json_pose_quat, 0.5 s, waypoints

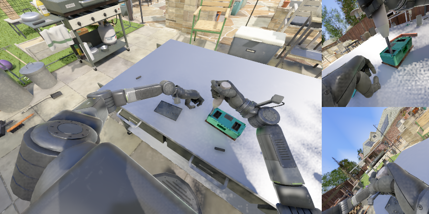R 469 106 250, -50 86 4, 85 49 19, 0, tips 36 64 102, 20 35 73, 5 33 73, -9 28 70, -21 27 69. L 531 138 36, 8 -41 -91, -73 60 -33, 1, tips 18 -35 106, 18 -59 108, 6 -43 74, -10 -40 66, -21 -39 59. Base. Head 36 50. Camera 83 46 589, 48 38 -79, 58 -81 -3
{"right": {"position": [0.469, 0.106, 0.250], "rotation": [0.587, -0.286, -0.631, -0.419], "gripper": 0.000, "thumb": [0.036, 0.064, 0.102], "index": [0.020, 0.035, 0.073], "middle": [0.005, 0.033, 0.073], "ring": [-0.009, 0.028, 0.070], "little": [-0.021, 0.027, 0.069]}, "left": {"position": [0.531, 0.138, 0.036], "rotation": [0.048, 0.398, -0.893, 0.206], "gripper": 0.001, "thumb": [0.018, -0.035, 0.106], "index": [0.018, -0.059, 0.108], "middle": [0.006, -0.043, 0.074], "ring": [-0.010, -0.040, 0.066], "little": [-0.021, -0.039, 0.059]}, "base": [0.000, 0.000, 0.000], "head": [0.621, 0.867]}

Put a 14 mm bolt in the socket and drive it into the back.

{"right": {"position": [0.467, 0.106, 0.239], "rotation": [0.599, -0.288, -0.617, -0.421], "thumb": [0.034, 0.074, 0.097], "index": [0.020, 0.044, 0.052], "middle": [0.004, 0.041, 0.051], "ring": [-0.010, 0.039, 0.046], "little": [-0.022, 0.040, 0.046]}, "left": {"rotation": [0.049, 0.398, -0.893, 0.205], "middle": [0.006, -0.044, 0.074]}}
